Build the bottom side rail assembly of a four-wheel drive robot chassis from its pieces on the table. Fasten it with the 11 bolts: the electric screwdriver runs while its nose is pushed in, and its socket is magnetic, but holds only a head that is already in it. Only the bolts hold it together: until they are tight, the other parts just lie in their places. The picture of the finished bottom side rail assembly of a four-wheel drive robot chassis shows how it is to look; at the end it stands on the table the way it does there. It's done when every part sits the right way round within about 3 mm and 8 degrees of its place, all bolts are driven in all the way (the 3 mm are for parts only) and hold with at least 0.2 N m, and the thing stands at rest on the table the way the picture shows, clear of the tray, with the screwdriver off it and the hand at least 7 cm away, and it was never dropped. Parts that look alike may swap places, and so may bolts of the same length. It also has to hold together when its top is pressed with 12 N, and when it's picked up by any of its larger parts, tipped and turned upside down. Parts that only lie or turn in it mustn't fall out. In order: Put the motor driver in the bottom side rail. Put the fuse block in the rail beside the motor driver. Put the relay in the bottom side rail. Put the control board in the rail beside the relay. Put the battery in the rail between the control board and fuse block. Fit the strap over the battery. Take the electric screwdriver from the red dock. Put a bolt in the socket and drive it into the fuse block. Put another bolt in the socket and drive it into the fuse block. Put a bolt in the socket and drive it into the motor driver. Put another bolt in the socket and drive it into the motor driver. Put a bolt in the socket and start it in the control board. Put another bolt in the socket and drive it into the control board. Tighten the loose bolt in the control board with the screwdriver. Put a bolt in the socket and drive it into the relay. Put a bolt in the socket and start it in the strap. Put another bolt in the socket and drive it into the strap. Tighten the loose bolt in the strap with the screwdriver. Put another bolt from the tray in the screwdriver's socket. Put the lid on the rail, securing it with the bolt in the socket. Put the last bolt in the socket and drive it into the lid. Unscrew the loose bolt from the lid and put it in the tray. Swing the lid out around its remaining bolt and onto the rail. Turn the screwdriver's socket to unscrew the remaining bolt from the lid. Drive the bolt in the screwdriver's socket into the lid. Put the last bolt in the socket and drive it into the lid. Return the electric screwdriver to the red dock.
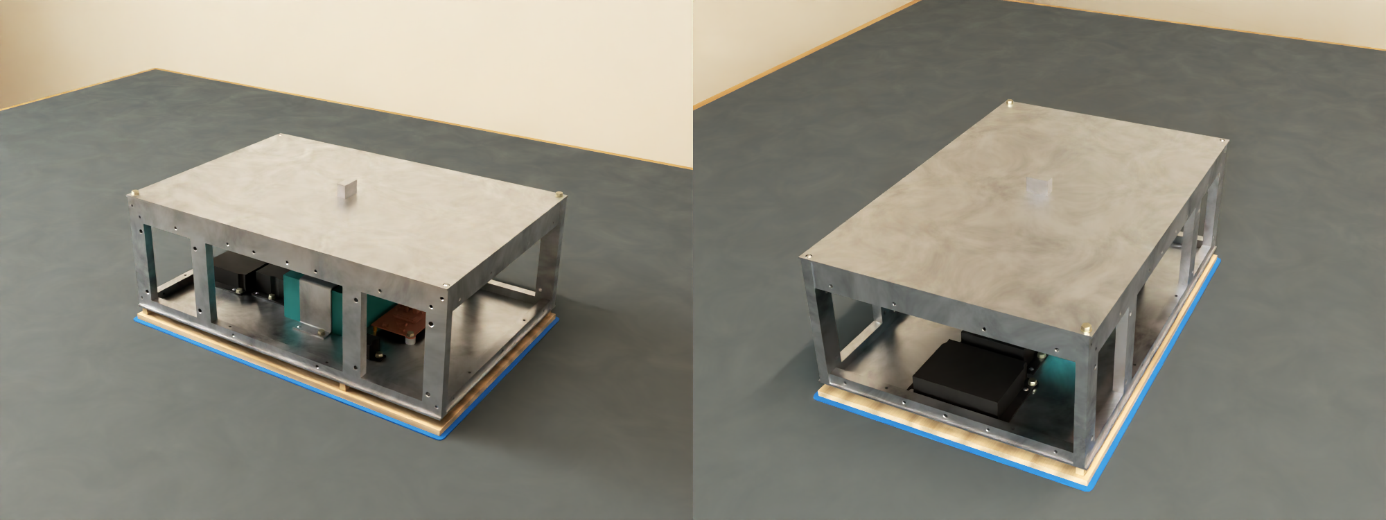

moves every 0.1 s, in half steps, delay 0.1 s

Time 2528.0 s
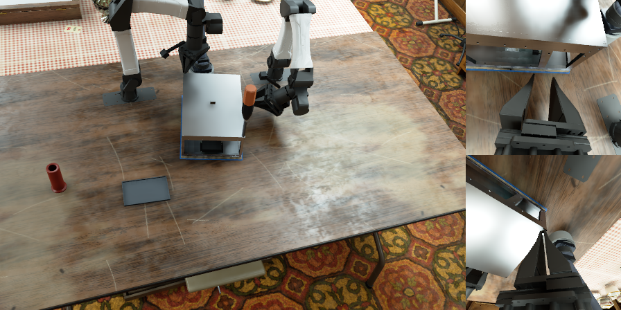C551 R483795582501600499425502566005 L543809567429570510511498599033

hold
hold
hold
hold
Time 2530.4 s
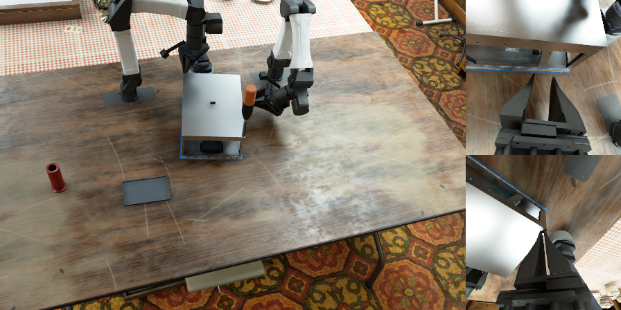C551 R483795582502600499425502566005 L543809567429570510511498599033

hold
hold
hold
hold
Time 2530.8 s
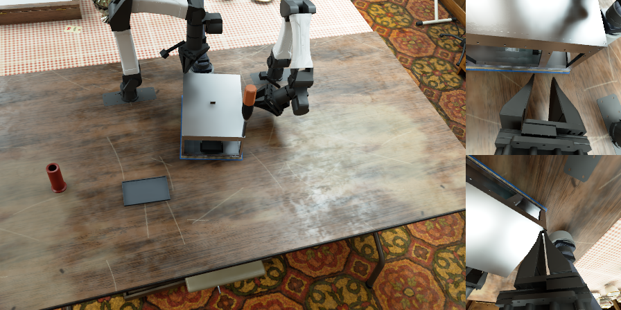C551 R483795582502600499425502566005 L543809567429570510511498599033

hold
hold
hold
hold
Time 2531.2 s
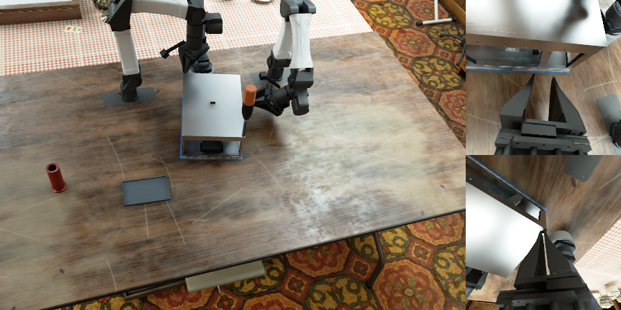C551 R483795582502600499425502566005 L543809567429570510511498599033

hold
hold
hold
hold
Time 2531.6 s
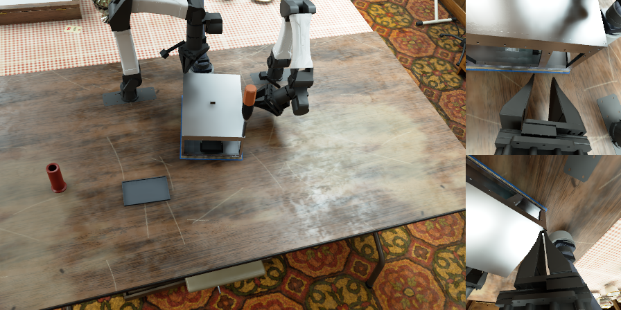C551 R483795582502600499425502566005 L543809567429570510511498599033

hold
hold
hold
hold
